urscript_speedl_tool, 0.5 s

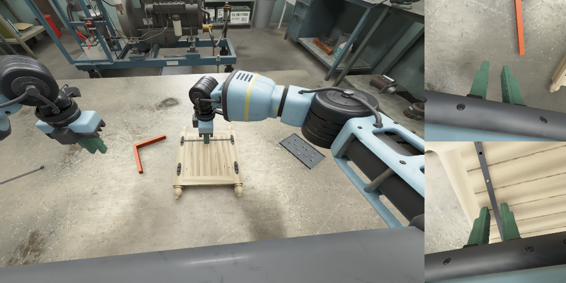R -22 463 377, 0 100 0, 3 0 -100, 18. L -330 356 252, 0 100 -1, 100 0 3, 20. Base. Head -5 52. Camera 1266, 0 79 61, 100 0 0

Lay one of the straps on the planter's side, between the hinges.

speedl(in_tool([0.000, -0.001, -0.018, 0.00, 0.00, 0.00]), a=5) # right
rq_move(214) # right
speedl(in_tool([0.000, 0.000, 0.000, 0.00, 0.00, 0.00]), a=5) # left
rq_move(210) # left
set_base([0.000, 0.000, 0.000])
set_head([0.00, 0.00])
